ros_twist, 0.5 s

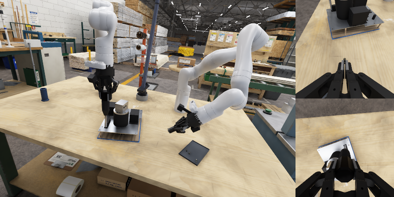R 549 -16 229, -1 1 -100, -7 -100 -1, 34. L 470 317 86, 0 -72 -70, -100 0 0, 2. Camera 1110 328 501, -89 -22 -39, -28 95 10

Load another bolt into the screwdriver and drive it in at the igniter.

right_twist: {linear: {x: 0.000, y: 0.001, z: -0.002}, angular: {x: 0.00, y: 0.00, z: 0.00}}
right_gripper: {position: 0.024}
left_twist: {linear: {x: 0.000, y: 0.000, z: 0.000}, angular: {x: 0.00, y: 0.00, z: 0.00}}
left_gripper: {position: 0.000}
